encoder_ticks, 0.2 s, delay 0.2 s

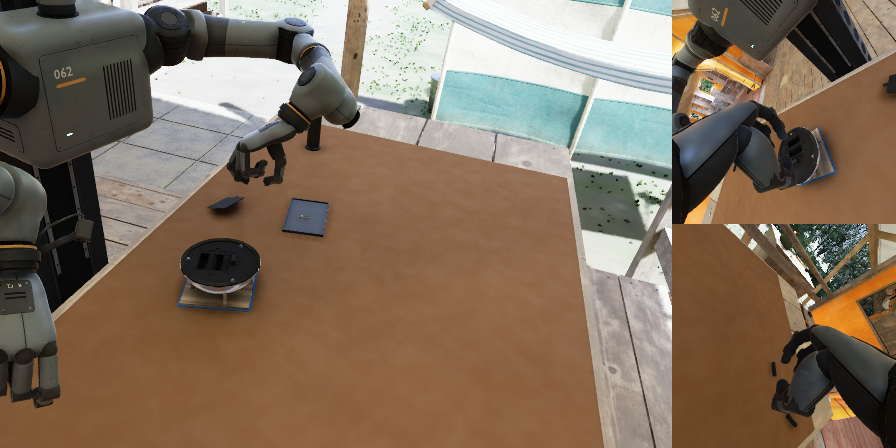R joints 83 110 -88 116 -119 64 -123, 496 -444 945, -5 -26 -96, 90 -44 7, 13, tips 17 26 108, 26 67 109, 6 43 75, -13 40 67. L joints 60 71 -61 105 -52 76 76, 423 94 949, 13 -23 -96, 75 66 -5, 13, tips 17 -25 108, 26 -67 109, 6 -44 75, -13 -40 67. Torso joints 586. Base. Camera 961 -656 1478, -36 75 -55, 87 49 10
2991,3301,1042,3371,690,2778,650,13,17,26,108,26,67,109,6,43,75,-13,40,67,2731,2856,1348,3242,1460,2915,2908,13,17,-25,108,26,-67,109,6,-44,75,-13,-40,67,586,0,0,2048

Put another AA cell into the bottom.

2990,3388,936,3319,676,2669,618,13,17,25,108,26,67,109,6,44,74,-13,40,66,2700,2960,1388,3235,1515,2990,2831,14,17,-26,108,25,-67,109,6,-44,74,-13,-40,66,585,0,0,2048
